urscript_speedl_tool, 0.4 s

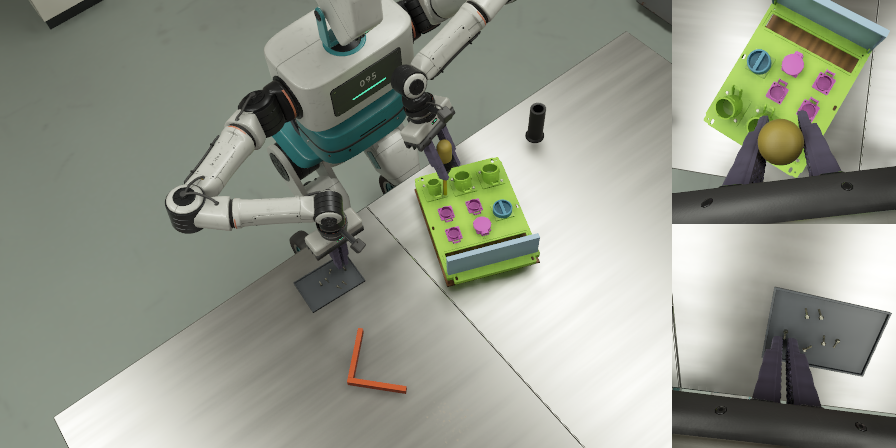R -213 1633 898, -3 100 5, -82 0 -57, 6. L 58 1497 1051, 29 93 -24, -63 0 -78, 35. Base. Camera 1663, -12 85 52, 99 14 0

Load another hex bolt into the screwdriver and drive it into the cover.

speedl(in_tool([0.001, -0.002, 0.032, 0.00, 0.00, 0.06]), a=5) # right
rq_move(254) # right
speedl(in_tool([0.007, -0.001, -0.021, 0.03, 0.00, -0.09]), a=5) # left
rq_move(208) # left
set_base([0.000, 0.000, 0.000])
